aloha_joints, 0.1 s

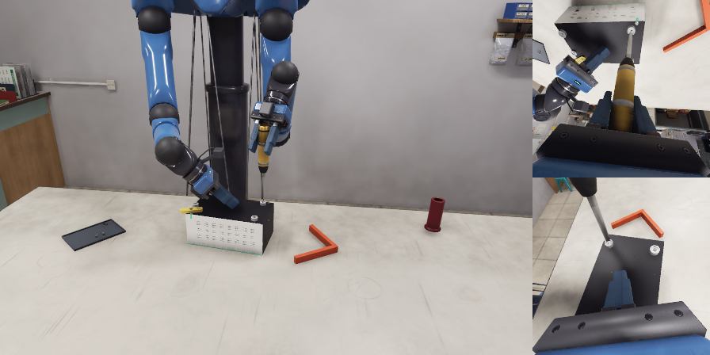R joints -22 33 63 45 -89 99, 545 145 115, -17 69 -71, 97 25 1, 0. L joints 10 10 133 20 -107 -18, 527 220 272, 59 -23 -78, 35 94 -1, 34. Torso joints 657. Base. Camera 1505 341 609, -91 -10 -39, -11 99 1
[0.177, 0.178, 2.328, 0.346, -1.868, -0.318, 0.36, -0.389, 0.570, 1.104, 0.781, -1.552, 1.731, 0.00, 0.657, 0.000, 0.000, 0.000]

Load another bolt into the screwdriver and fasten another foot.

[0.175, 0.183, 2.328, 0.344, -1.877, -0.316, 0.26, -0.391, 0.571, 1.092, 0.776, -1.547, 1.728, 0.01, 0.657, 0.000, 0.000, 0.000]
